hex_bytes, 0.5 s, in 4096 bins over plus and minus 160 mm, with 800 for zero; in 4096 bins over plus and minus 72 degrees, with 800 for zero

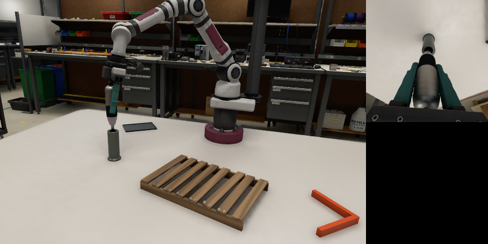R -236 240 870, -17 98 -9, 50 1 -86, 36. Camera 428, 1 31 95, 100 -3 0

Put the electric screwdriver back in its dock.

8247FD899800800800AD7
